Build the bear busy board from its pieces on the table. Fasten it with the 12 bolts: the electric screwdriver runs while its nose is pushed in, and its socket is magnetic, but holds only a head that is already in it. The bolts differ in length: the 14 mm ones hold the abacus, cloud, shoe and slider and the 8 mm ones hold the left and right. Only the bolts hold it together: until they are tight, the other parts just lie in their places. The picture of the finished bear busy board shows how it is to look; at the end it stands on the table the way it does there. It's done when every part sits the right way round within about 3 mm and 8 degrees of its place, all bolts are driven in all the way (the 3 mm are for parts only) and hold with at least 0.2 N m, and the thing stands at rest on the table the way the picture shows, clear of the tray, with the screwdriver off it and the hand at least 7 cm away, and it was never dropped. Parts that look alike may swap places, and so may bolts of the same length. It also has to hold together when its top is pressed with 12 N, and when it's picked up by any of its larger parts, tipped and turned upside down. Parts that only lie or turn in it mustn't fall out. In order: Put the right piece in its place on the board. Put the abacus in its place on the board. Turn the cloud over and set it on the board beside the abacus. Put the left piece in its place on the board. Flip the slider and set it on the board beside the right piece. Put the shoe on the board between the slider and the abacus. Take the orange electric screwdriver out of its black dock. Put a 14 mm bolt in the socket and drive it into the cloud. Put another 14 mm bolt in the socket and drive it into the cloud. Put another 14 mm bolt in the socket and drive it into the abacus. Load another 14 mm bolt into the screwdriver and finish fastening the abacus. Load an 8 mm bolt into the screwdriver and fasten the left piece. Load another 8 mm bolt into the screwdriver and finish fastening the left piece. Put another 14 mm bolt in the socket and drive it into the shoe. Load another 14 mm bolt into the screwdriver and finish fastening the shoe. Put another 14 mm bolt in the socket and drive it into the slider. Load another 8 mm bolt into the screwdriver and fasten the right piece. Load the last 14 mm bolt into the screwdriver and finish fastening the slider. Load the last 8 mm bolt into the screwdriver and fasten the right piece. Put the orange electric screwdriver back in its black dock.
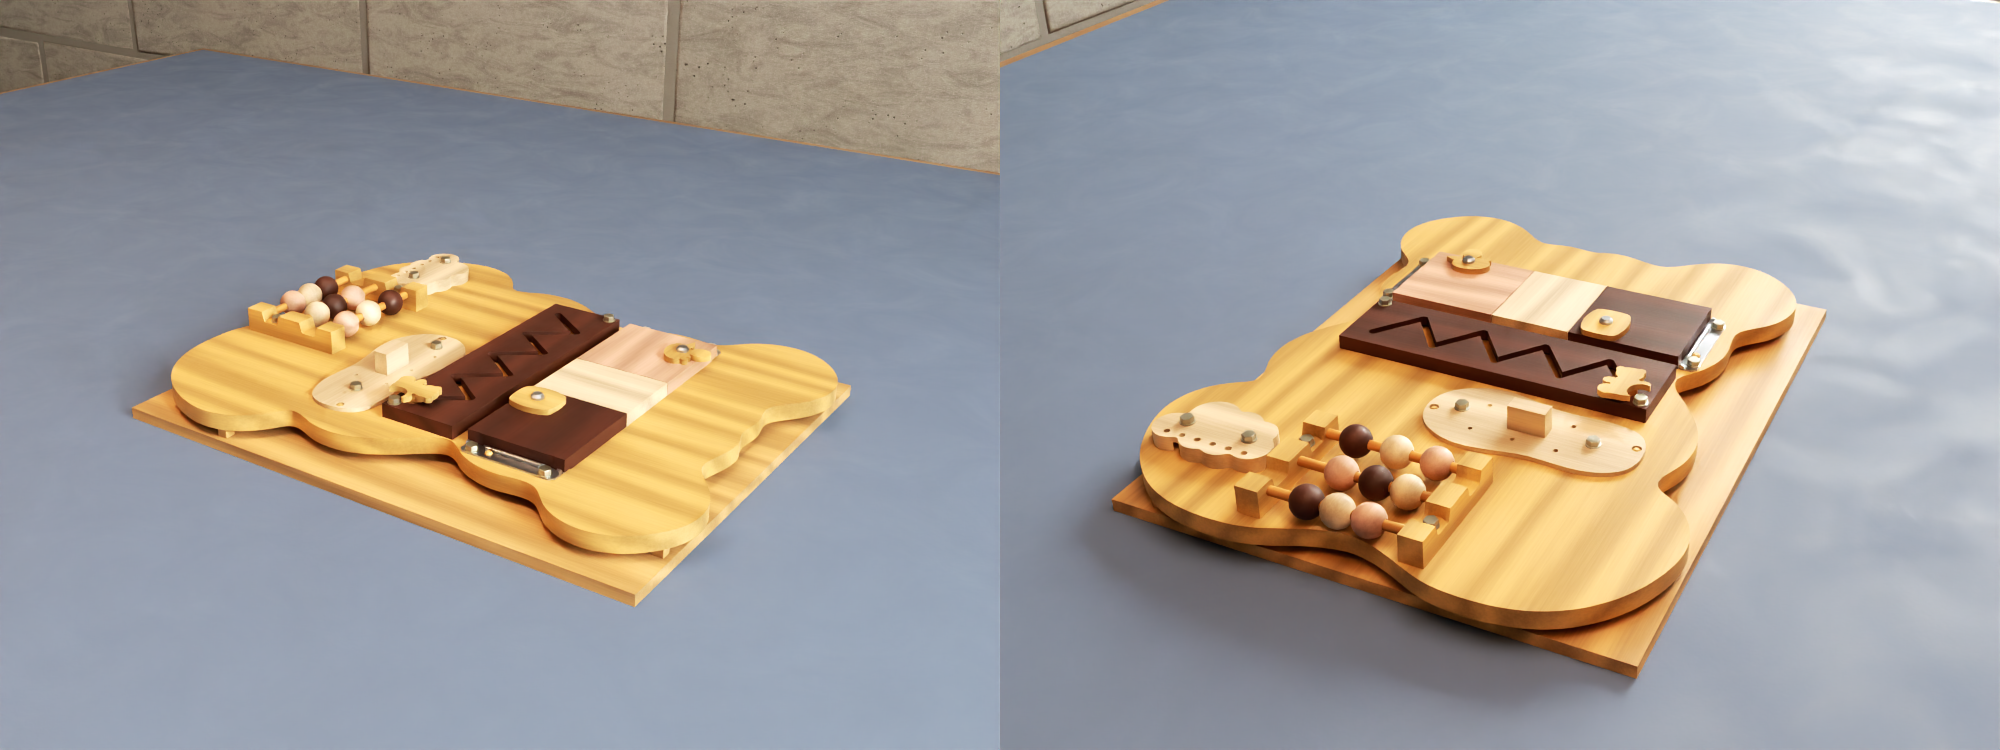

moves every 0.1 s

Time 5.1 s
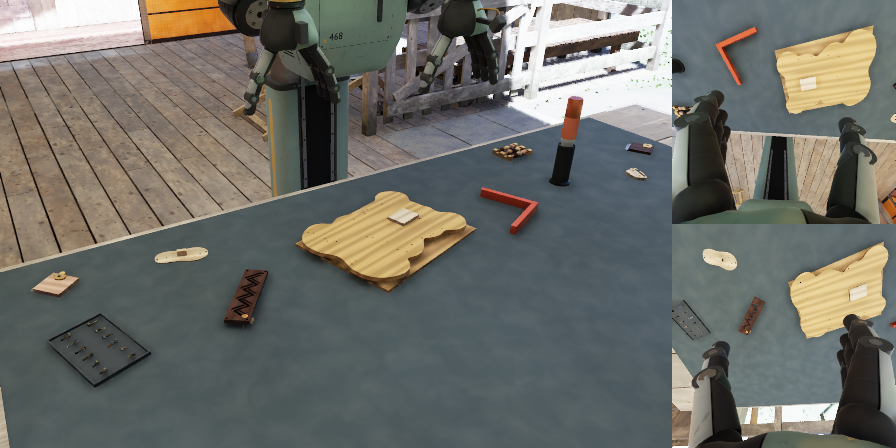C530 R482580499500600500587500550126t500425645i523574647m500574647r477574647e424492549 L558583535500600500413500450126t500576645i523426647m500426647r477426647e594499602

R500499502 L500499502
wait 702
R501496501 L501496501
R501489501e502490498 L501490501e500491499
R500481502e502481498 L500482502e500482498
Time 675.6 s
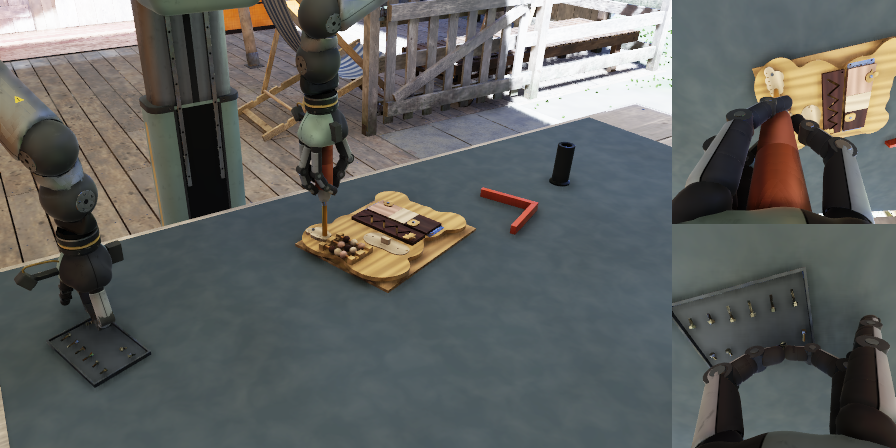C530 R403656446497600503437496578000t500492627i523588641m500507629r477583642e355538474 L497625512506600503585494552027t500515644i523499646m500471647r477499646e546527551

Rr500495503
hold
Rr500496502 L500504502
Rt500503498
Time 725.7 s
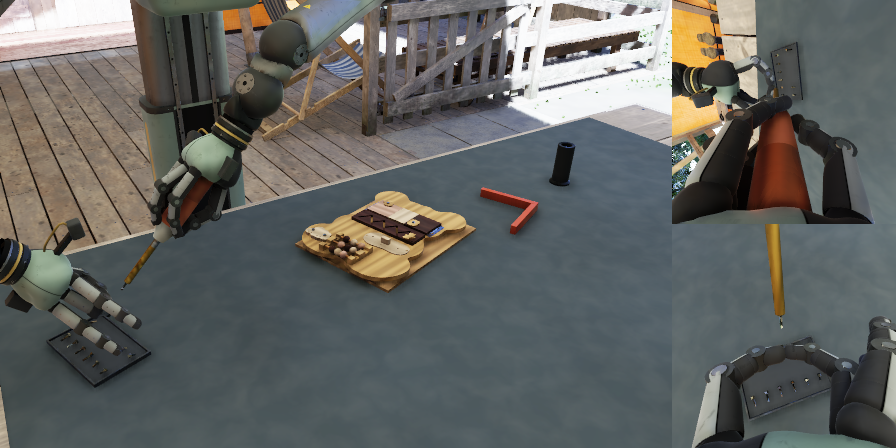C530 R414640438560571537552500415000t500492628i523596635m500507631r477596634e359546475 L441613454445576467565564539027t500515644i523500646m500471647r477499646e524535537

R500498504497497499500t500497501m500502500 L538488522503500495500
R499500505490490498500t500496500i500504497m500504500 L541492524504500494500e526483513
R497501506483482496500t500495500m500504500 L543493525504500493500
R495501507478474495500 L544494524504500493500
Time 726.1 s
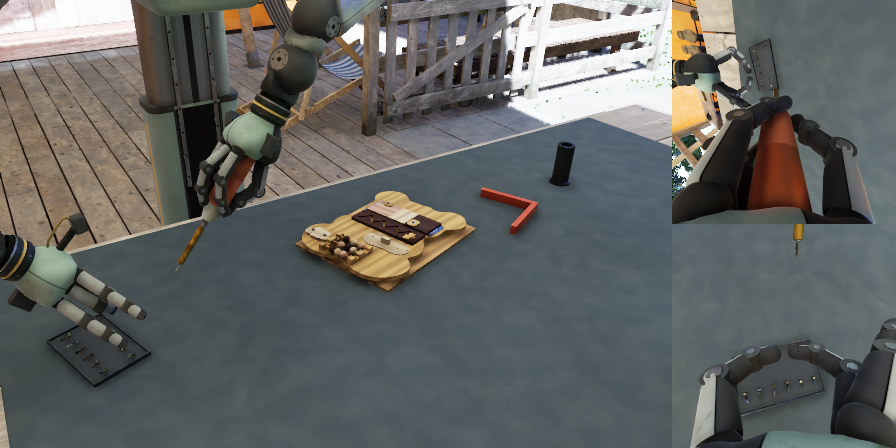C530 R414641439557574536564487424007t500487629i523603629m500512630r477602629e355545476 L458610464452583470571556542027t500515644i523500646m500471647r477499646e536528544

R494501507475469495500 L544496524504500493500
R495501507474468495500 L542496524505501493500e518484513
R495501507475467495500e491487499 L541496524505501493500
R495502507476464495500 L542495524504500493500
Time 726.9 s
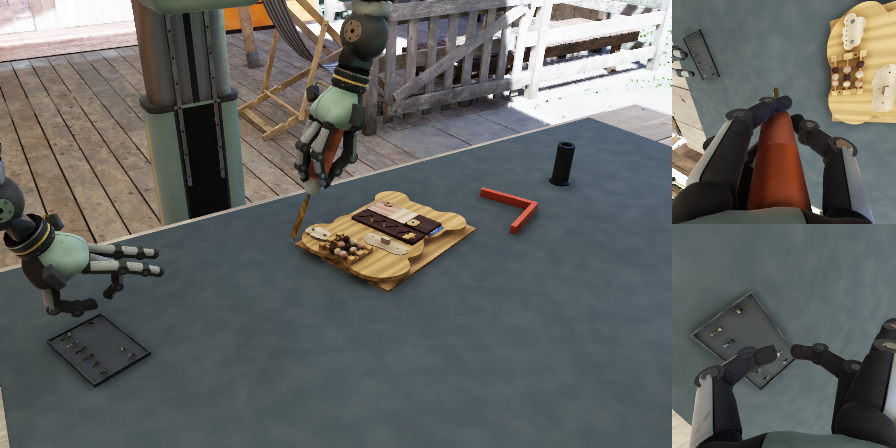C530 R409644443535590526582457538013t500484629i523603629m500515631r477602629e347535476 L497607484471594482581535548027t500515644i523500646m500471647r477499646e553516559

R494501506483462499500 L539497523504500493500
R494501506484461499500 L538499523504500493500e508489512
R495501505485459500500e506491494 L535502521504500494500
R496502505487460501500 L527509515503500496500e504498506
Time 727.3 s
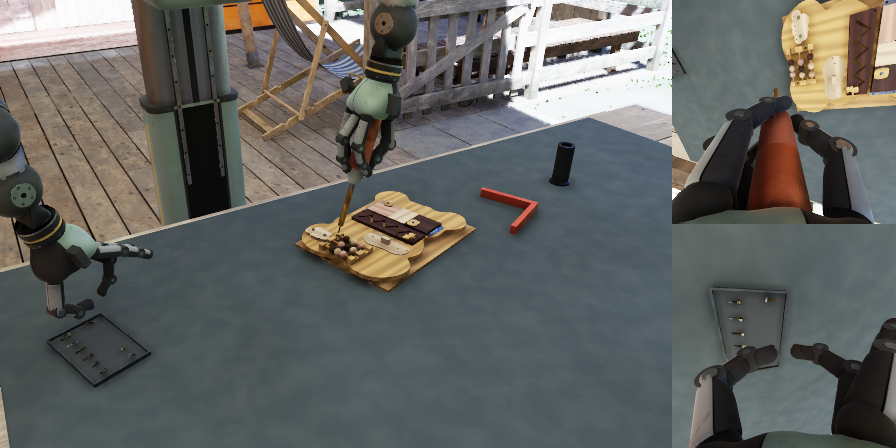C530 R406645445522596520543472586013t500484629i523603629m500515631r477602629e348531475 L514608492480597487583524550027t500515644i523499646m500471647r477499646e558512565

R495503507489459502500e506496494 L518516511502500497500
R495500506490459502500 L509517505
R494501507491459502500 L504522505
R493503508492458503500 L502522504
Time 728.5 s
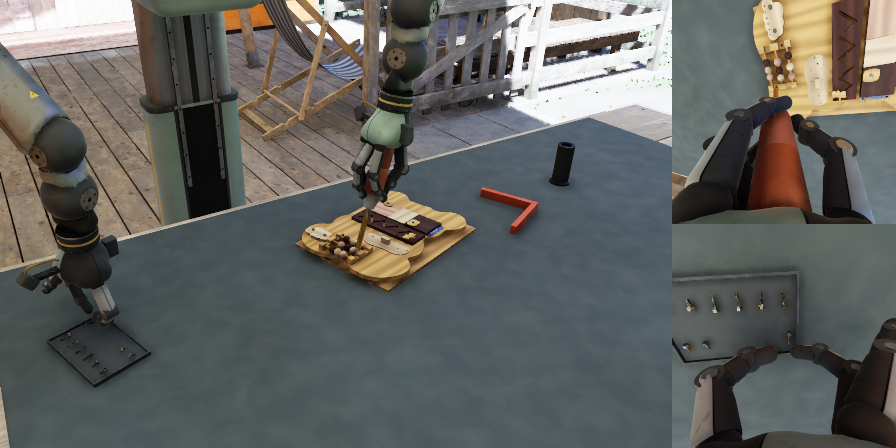C530 R401656450493600506424491565013t500484629i523603629m500515631r477602629e359531470 L519621496483598489584521550027t500515644i523499646m500471647r477499646e558518566

hold
R500499501
hold
hold
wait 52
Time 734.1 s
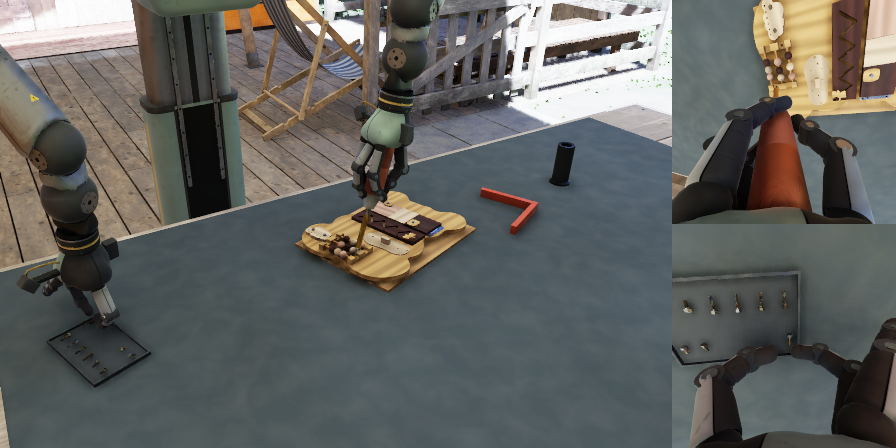C530 R401657450493600506425491565013t500484629i523603629m500515631r477602629e359531470 L519621496483598489584521550027t500515644i523499646m500471647r477499646e558518566

hold
hold
hold
hold
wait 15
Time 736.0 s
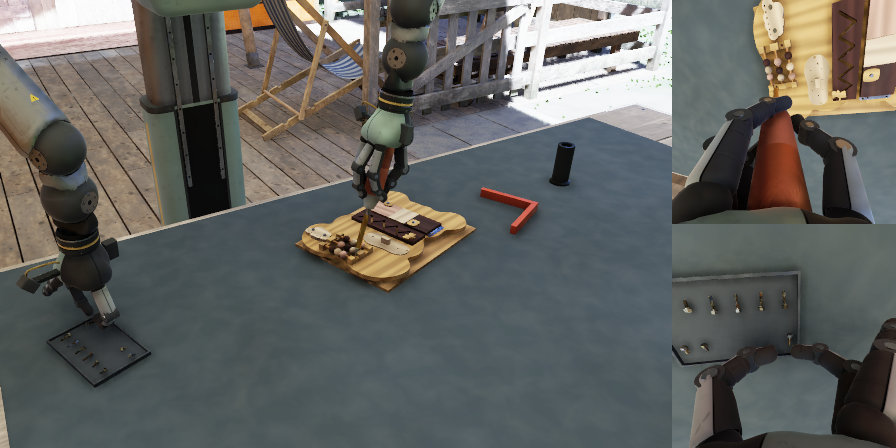C530 R401657450493600506425491565013t500484629i523603629m500515631r477602629e359531470 L519621496483598489584521550027t500515644i523499646m500471647r477499646e558518566

hold
hold
hold
hold
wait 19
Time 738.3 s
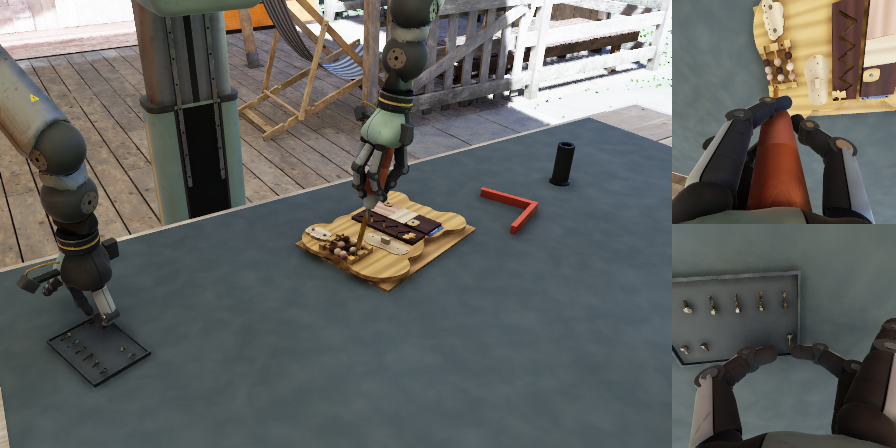C530 R401657450493600506425491565013t500484629i523603629m500515631r477602629e359531470 L519621496483598489584521550027t500515644i523499646m500471647r477499646e558518566

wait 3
L500499502
L499502502
L499503503499500500500
L500502503
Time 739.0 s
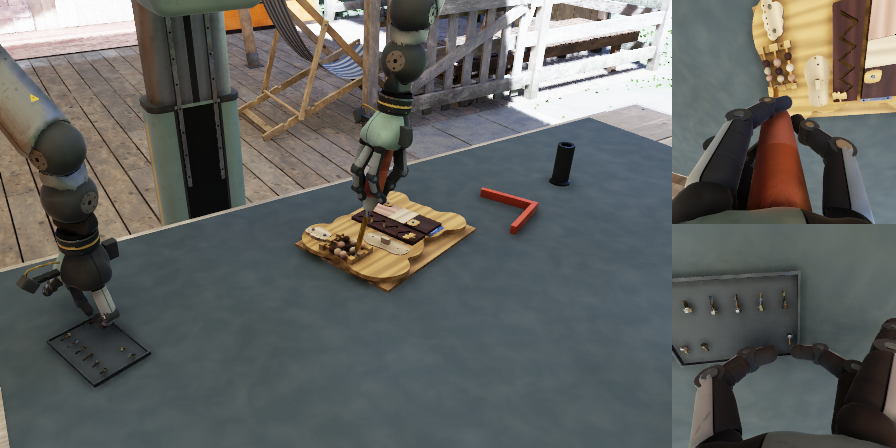C530 R401657450493600506425491565013t500484629i523603629m500515631r477602629e359531470 L519623496483598488584521550027t500515644i523499646m500471647r477499646e558519566

L500501502
L499500501500500499500
L498499500501500498500
L497497499503500496500
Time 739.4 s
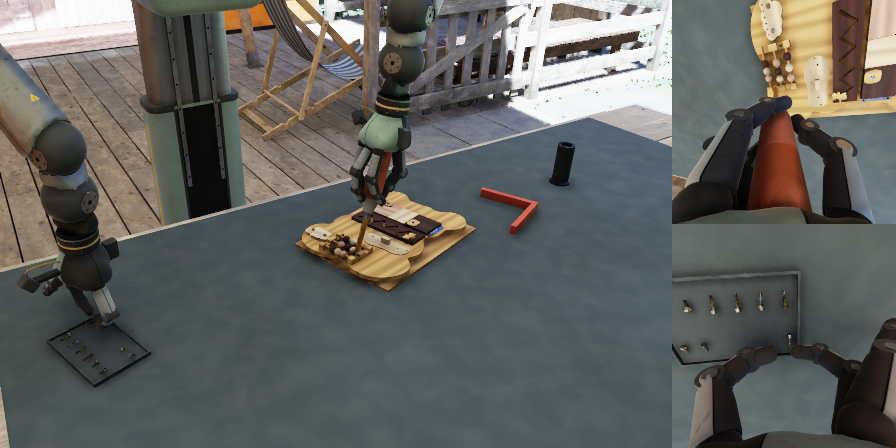C530 R401657450493600506425491565013t500484629i523603629m500515631r477602629e359531470 L519623496485598489584518550027t500515644i523499646m500471647r477499646e558519565

L495497498504500494500
L492496496504500493500
L491496494505500492500
L491496494505500492500
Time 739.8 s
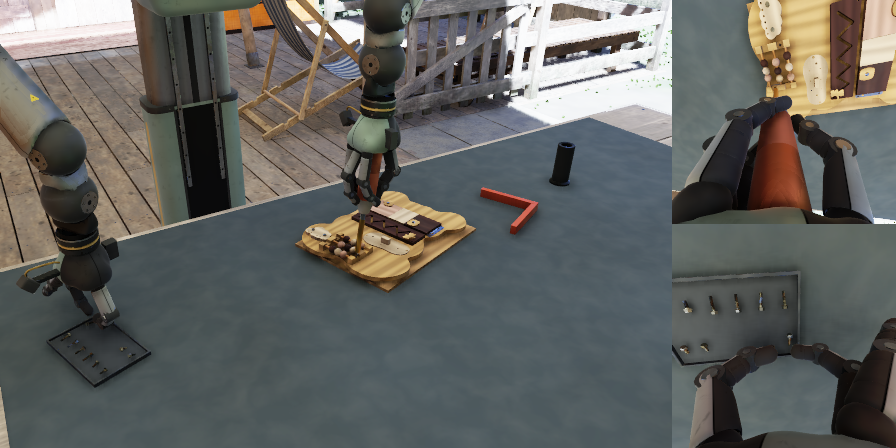C530 R401657450493600506425491565013t500484629i523603629m500515631r477602629e359531470 L515622493495600496586506551027t500515644i523499646m500471647r477499646e551518556

L490497495505500492500
L490498496505500492500
L492498497504500493500
L496498499501500496500
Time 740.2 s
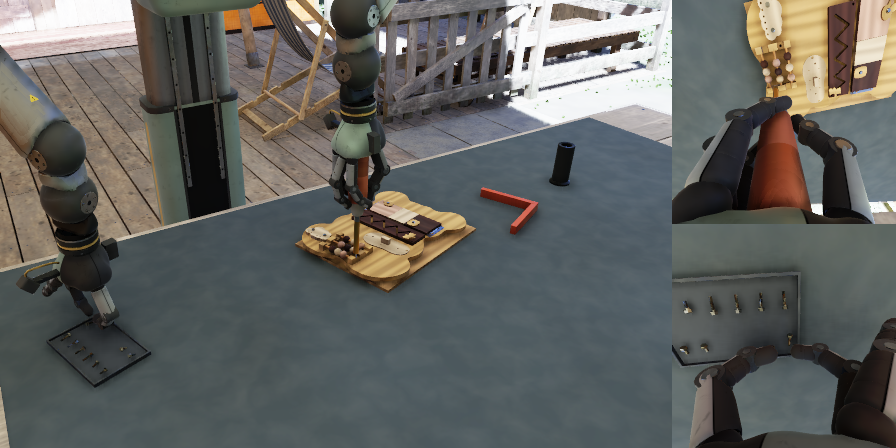C530 R400657450493600506425491565013t500484629i523603629m500515631r477602629e359531470 L512622491506600503586494551027t500515644i523499646m500471647r477499646e542517546

L499498501
hold
hold
hold
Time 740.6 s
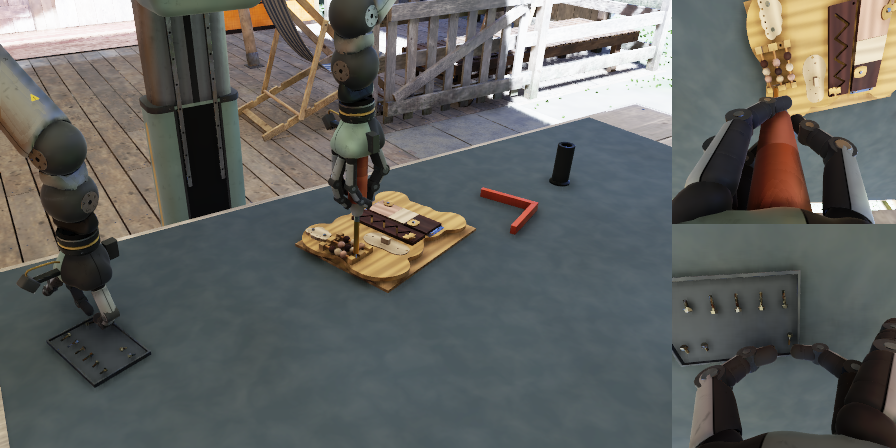C530 R401657450493600506425491565013t500484629i523603629m500515631r477602629e359531470 L512622491506600502586494551027t500515644i523499646m500471647r477499646e542517546

hold
L500498501
hold
hold
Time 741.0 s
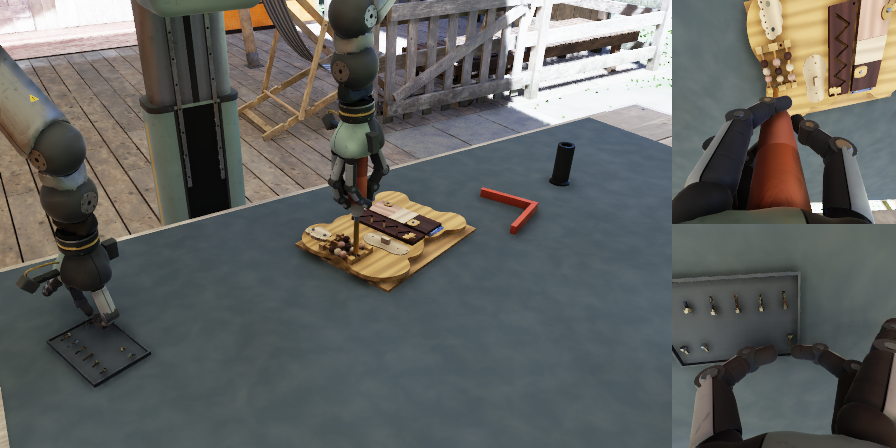C530 R400657450493600506425491565013t500484629i523603629m500515631r477602629e359531470 L512622491506600502586494551027t500515644i523499646m500471647r477499646e541517546

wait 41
Lt500483492
hold
hold
hold
hold
hold
hold
hold
hold
hold
hold
hold
hold
hold
hold
hold
hold
hold
Li500501500
hold
hold
hold
hold
hold
hold
hold
hold
hold
hold
hold
hold
hold
hold
hold
hold
hold
hold
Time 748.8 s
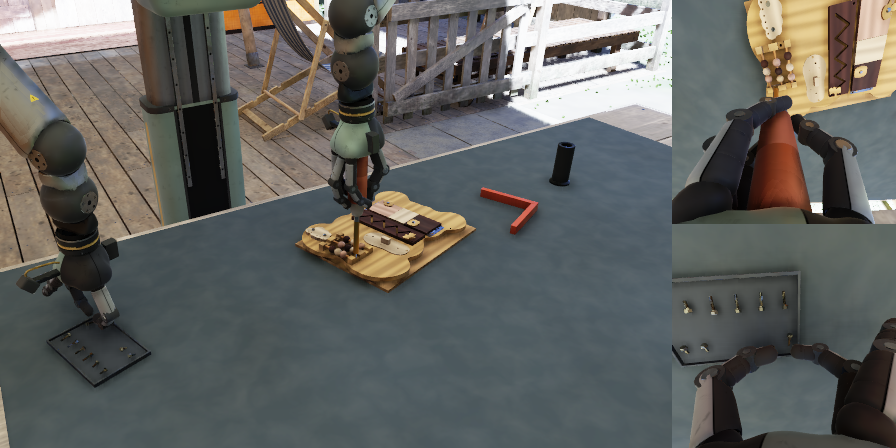C530 R401657450493600506425491565013t500484629i523603629m500515631r477602629e359531470 L512622491506600502586494551027t500515644i523500646m500471647r477499646e541517546

hold
hold
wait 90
L500501502
L501503502
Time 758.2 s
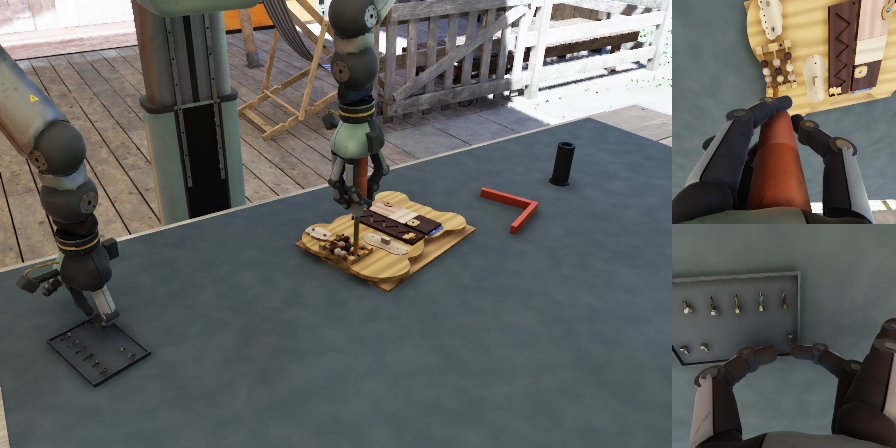C530 R400657450493600506425491565013t500484629i523603629m500515631r477602629e359531470 L512622491506600502586494551027t500515644i523500646m500471647r477499646e541517546

L501503501
L500502501
L500502502
L500503502
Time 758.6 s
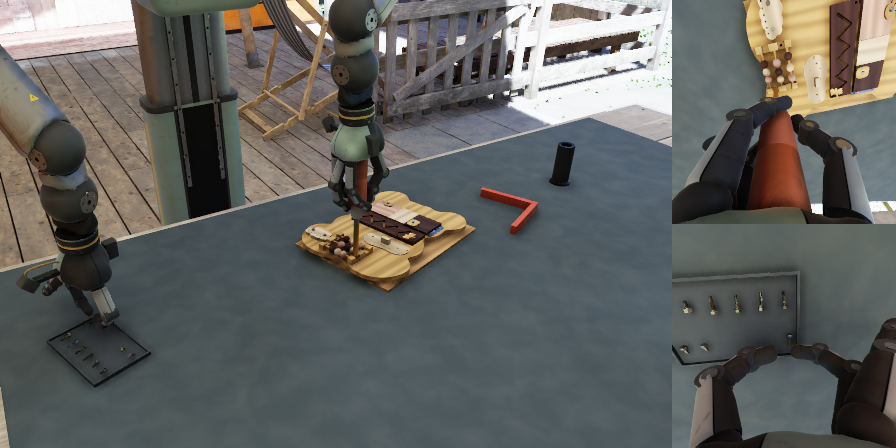C530 R400657450493600506425491565013t500484629i523603629m500515631r477602629e359531470 L512623491506600502586494551027t500515644i523500646m500471647r477499646e541518546

L501503501
L501503501
L501503502
L501503502
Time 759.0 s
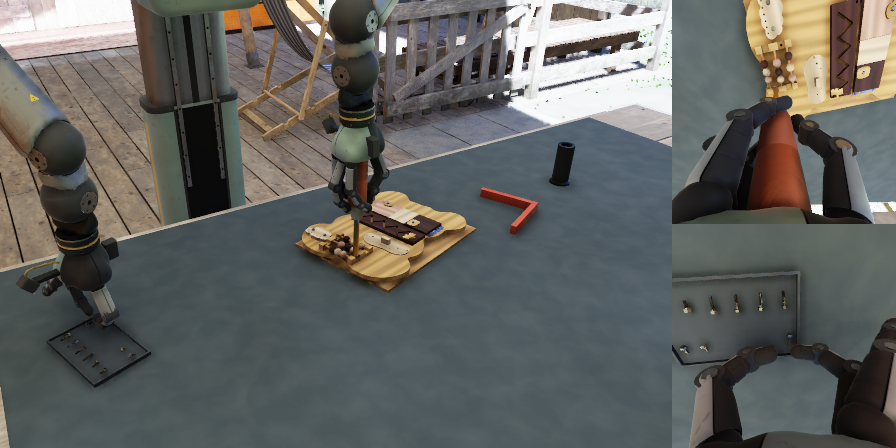C530 R400657450493600506425491565013t500484629i523603629m500515631r477602629e359531470 L512624491506600502586494551027t500515644i523500646m500471647r477499646e541518546

L501503502
hold
L500503502
hold
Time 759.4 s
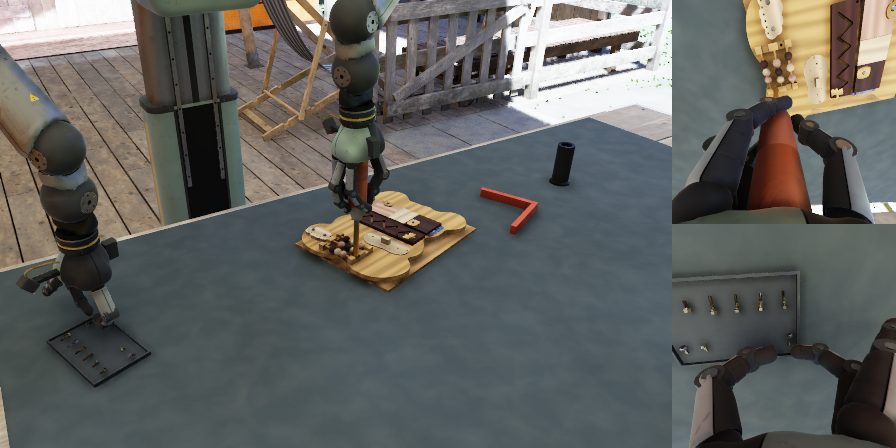C530 R400657450493600506425491565013t500484629i523603629m500515631r477602629e359531470 L512624491506600502586494551027t500515644i523500646m500471647r477499646e541518546

hold
hold
Le502526505
L501503502
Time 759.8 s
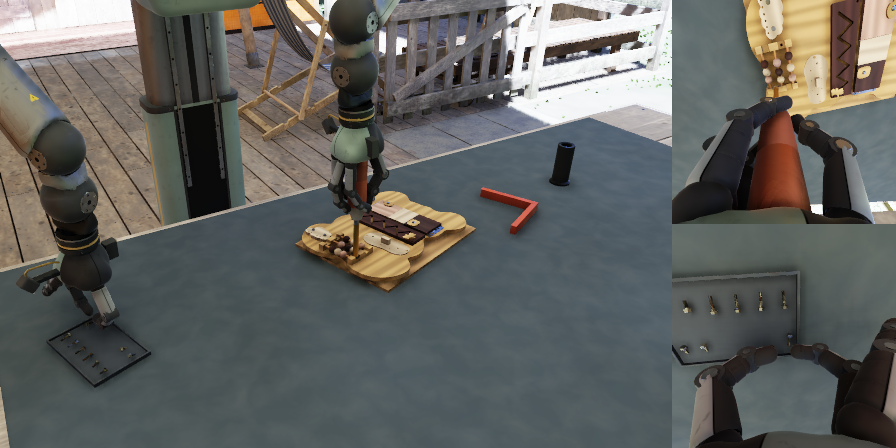C530 R400657450493600506425491565013t500484629i523603629m500515631r477602629e360531470 L511624491506600502586494551027t500515644i523500646m500471647r477499646e542522547

R500499501t500499500m500501500
R497498500497501497500
R493497500494502495500 L500503502
R493497500496501496500m500501500 L500503502
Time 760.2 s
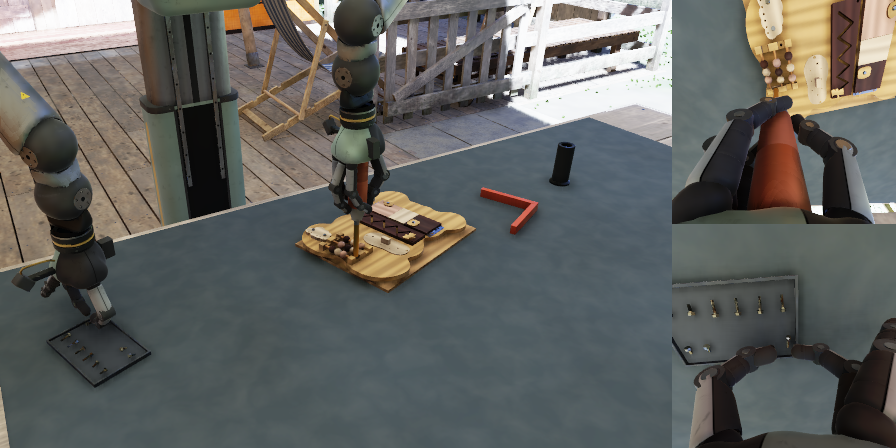C530 R399656449497600502425497566014t500483629i523603629m500515631r477602629e355530471 L512625491505600502586494551027t500515644i523500646m500471647r477499646e542524548

hold
R501499501
L501504502
L501504502
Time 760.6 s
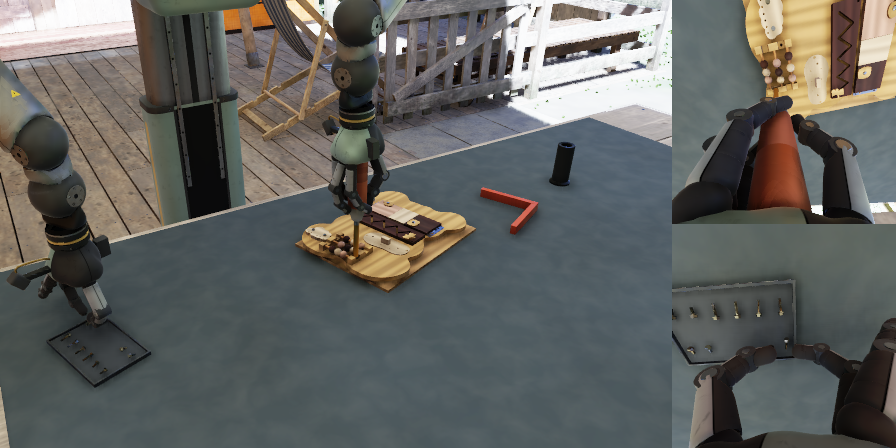C530 R399656449498600501425498566015t500483629i523603629m500516631r477602629e353530472 L512625491506600502586494551027t500515644i523500646m500471647r477499646e542525548

hold
hold
R501501501
R501505502500501500500
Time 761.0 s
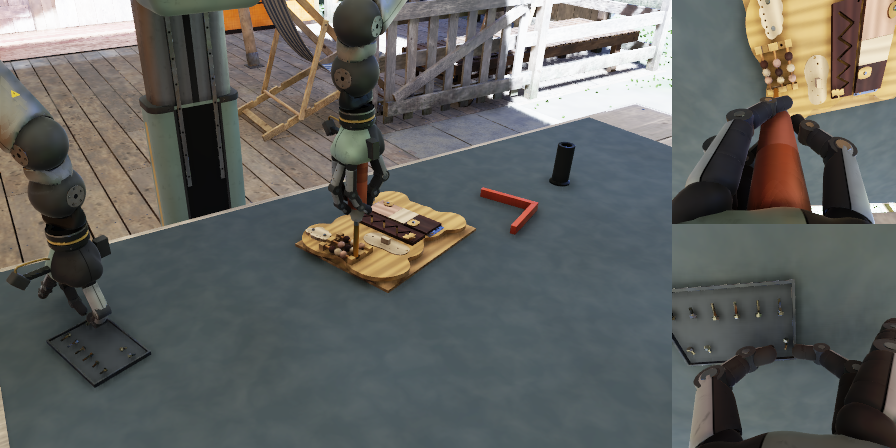C530 R398657449498600501425498566015t500483629i523603629m500516631r477602629e353530472 L512625491506600502586494551027t500515644i523500646m500471647r477499646e542525548

R501506502 L501504502
R501506501
R501505500
R501504501
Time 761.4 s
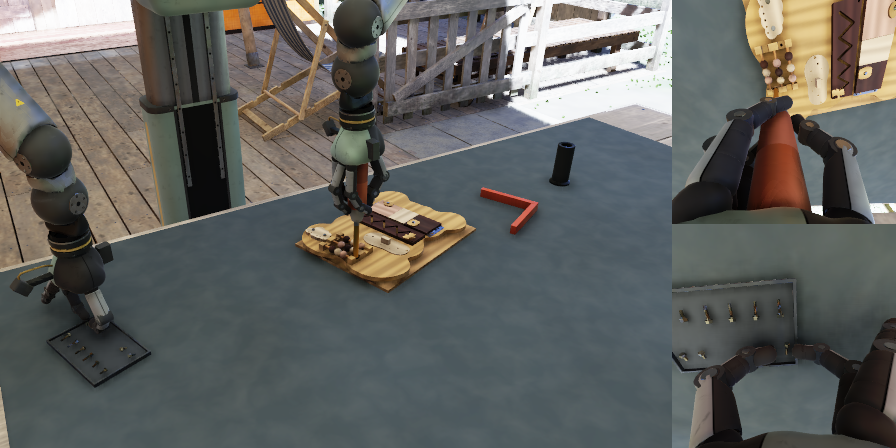C530 R399660450498600501426498567015t500483629i523603629m500516630r477602629e355532472 L512625491506600502586494551027t500515644i523500646m500471647r477499646e542525548

R500503501
L500504502
R502501500
R503501498m500501502
